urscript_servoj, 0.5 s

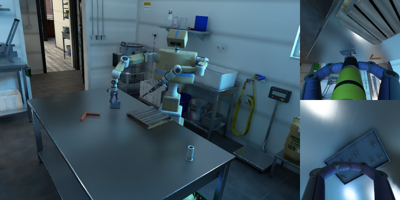R joints 84 51 -116 56 -61 13 -61, 411 -530 23, 0 1 -100, -94 34 0, 0, tips 0 -8 130, 0 6 131. L joints 88 -2 -89 79 -46 2 -6, 396 -160 215, 4 -69 -72, 100 7 -1, 24, tips 0 22 130, 0 -19 130. Torso joints 499. Base. Camera 2329 185 894, -91 -17 -37, -21 98 7
servoj([1.4721, 0.8925, -2.0198, 0.9712, -1.0633, 0.2336, -1.0661]) # right
rq_move(255) # right
set_thumb([0.000, -0.008, 0.130]) # right
set_index([0.000, 0.006, 0.131]) # right
servoj([1.5427, -0.0270, -1.5601, 1.3740, -0.8107, 0.0384, -0.1044]) # left
rq_move(206) # left
set_thumb([0.000, 0.022, 0.130]) # left
set_index([0.000, -0.019, 0.130]) # left
set_torso([0.499])
set_base([0.000, 0.000, 0.0000])

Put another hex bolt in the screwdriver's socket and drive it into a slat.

servoj([1.4922, 0.9159, -1.8681, 0.9641, -1.2264, 0.2794, -0.6717]) # right
set_thumb([0.000, -0.005, 0.128]) # right
set_index([0.000, 0.001, 0.128]) # right
servoj([1.5440, -0.0263, -1.5595, 1.3753, -0.8116, 0.0385, -0.1034]) # left
rq_move(236) # left
set_thumb([0.000, 0.002, 0.118]) # left
set_index([0.000, 0.010, 0.109]) # left
set_base([0.000, 0.000, 0.0006])
